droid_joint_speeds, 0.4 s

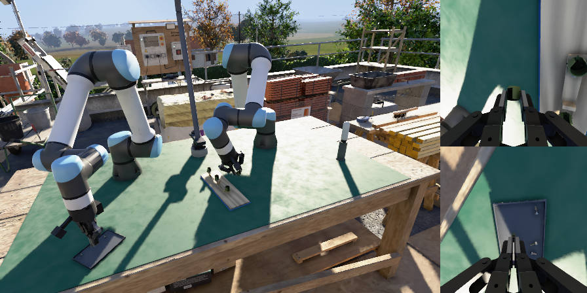R joints -26 17 114 131 90 -154, 584 -530 70, -1 0 -100, -79 -62 0, 2. L joints 36 22 100 99 103 41, 407 68 90, -17 42 -89, -1 -91 -42, 19. Camera 1313 -317 676, -85 29 -43, 35 94 -5

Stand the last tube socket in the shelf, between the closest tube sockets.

[0.00, 0.00, 0.00, 0.00, 0.00, 0.00, 1.00, 0.10, 0.22, -0.38, -0.64, -0.51, -0.72, 0.99]
